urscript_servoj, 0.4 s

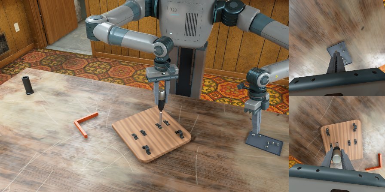R joints 91 15 -92 96 -89 88 49, 582 13 185, 0 0 -100, 54 -84 0, 31. L joints 58 68 -72 119 63 -90 112, 503 439 63, 9 19 -98, -88 47 1, 3. Torso joints 694. Base. Camera 1486 259 857, -77 -28 -57, -33 94 -1
servoj([1.5881, 0.2547, -1.6046, 1.6694, -1.5614, 1.5381, 0.8475]) # right
rq_move(192) # right
servoj([1.0084, 1.1873, -1.2603, 2.0789, 1.0915, -1.5644, 1.9576]) # left
rq_move(250) # left
set_torso([0.694])
set_base([0.000, 0.000, 0.0000])

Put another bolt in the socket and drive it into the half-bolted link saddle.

servoj([1.6232, 0.2550, -1.5807, 1.6676, -1.5244, 1.5699, 0.8448]) # right
rq_move(211) # right
servoj([0.9806, 1.1202, -1.1173, 1.8885, 1.5416, -1.4403, 2.0522]) # left
rq_move(254) # left
set_base([0.000, 0.000, -0.0003])
